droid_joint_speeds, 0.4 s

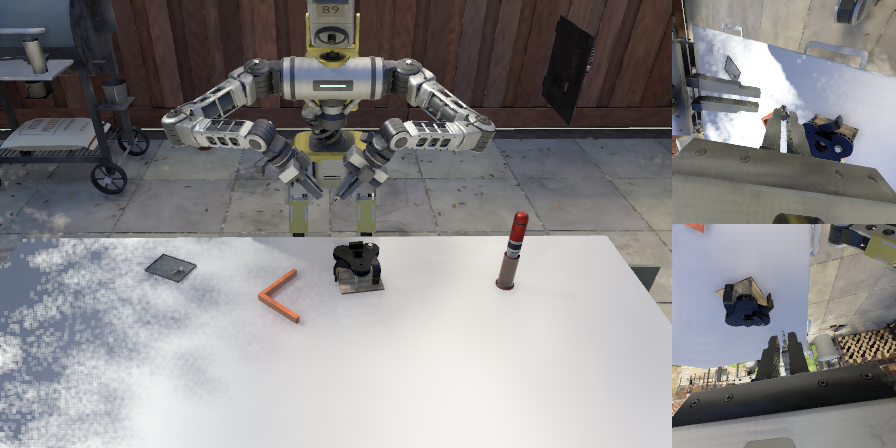R joints 74 44 -71 106 -78 66 147, 431 -46 965, 1 64 -77, -100 0 -1, 13. L joints 72 37 -68 105 -85 69 -117, 434 17 963, 1 -61 -79, -1 79 -61, 9. Torso joints 376. Base. Camera 1594 -27 1685, -82 2 -58, 2 100 1

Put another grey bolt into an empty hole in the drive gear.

[-0.03, 0.22, -0.05, -0.15, -0.02, 0.25, -0.48, 0.88, 0.30, -0.43, -0.30, -0.76, -0.19, 0.50, -0.08, 1.00, 0.000, 0.000, 0.000, 0.000]
